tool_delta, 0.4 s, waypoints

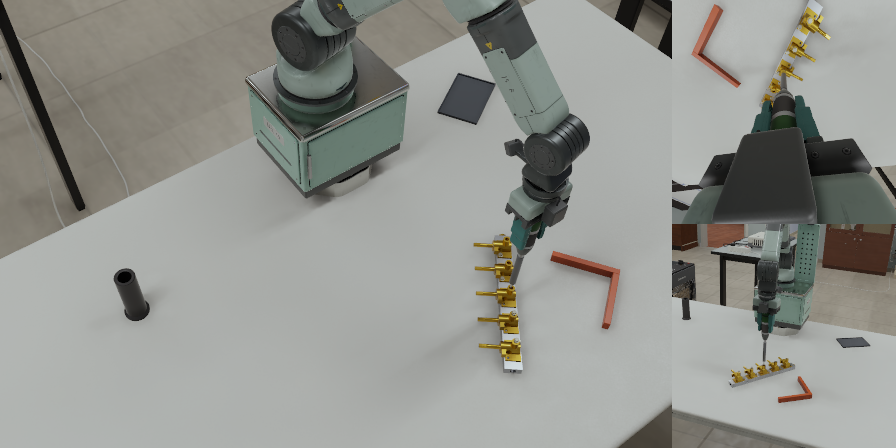R 323 1059 799, 0 100 0, -82 0 -57, 31. Camera 1276, 0 79 61, 100 0 0

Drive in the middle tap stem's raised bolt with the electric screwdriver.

R507517506500500500491
